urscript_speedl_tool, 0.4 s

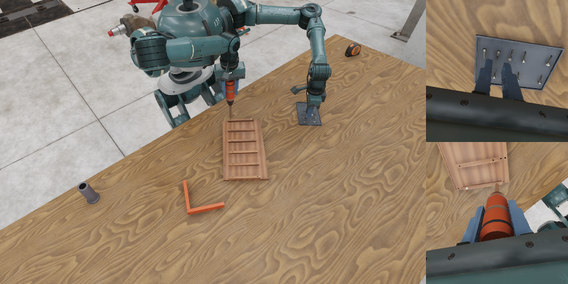R 22 666 820, 0 100 0, -100 0 -6, 36. L 364 810 824, 0 100 0, 18 0 98, 17. Base. Camera 851, -5 76 64, 100 7 0

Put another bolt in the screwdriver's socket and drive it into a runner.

speedl(in_tool([-0.003, -0.002, 0.007, 0.00, 0.00, 0.00]), a=5) # right
rq_move(255) # right
speedl(in_tool([0.000, 0.000, 0.000, 0.00, 0.00, 0.00]), a=5) # left
rq_move(216) # left
set_base([0.000, 0.000, 0.000])
